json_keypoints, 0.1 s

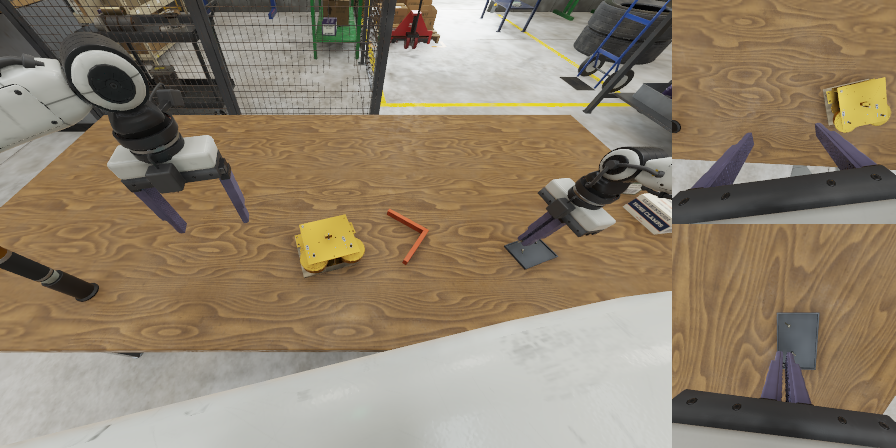R 361 -592 42, 3 4 -100, -100 2 -3, 6. L 459 166 209, 0 0 -100, 0 -100 0, 110. Base. Head -12 54. Camera 142 -15 571, 58 -12 -81, -21 -98 0
{"right": {"points": [357.7, -597.1, 161.8, 374.1, -591.9, 42.4, 348.2, -591.5, 41.6]}, "left": {"points": [459.1, 166.8, 329.0, 459.1, 101.2, 209.2, 459.3, 231.5, 208.8]}, "base": [0.0, 0.0, 0.000], "head": [-0.208, 0.941]}

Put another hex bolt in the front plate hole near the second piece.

{"right": {"points": [357.8, -567.0, 166.1, 374.9, -545.8, 48.8, 355.4, -550.0, 46.9]}}
